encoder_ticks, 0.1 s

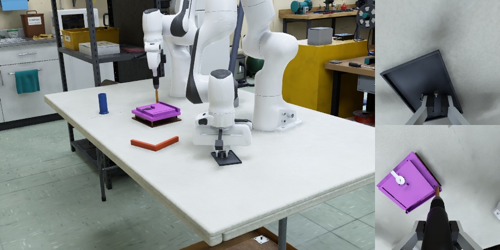R joints 9 -18 36 157 17 39 -118, 344 -104 199, -1 0 -100, -53 -85 0, 34. L joints -5 23 -13 151 36 9 -184, 419 536 17, 0 0 -100, 76 -65 0, 10. Camera 1185 1633 555, -48 -82 -31, -86 51 -4
2146,1839,2456,3837,2243,2497,700,34,1987,2307,1900,3764,2460,2148,-43,10

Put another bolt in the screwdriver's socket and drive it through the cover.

2147,1843,2455,3842,2248,2487,695,24,1984,2309,1903,3763,2462,2146,-45,10
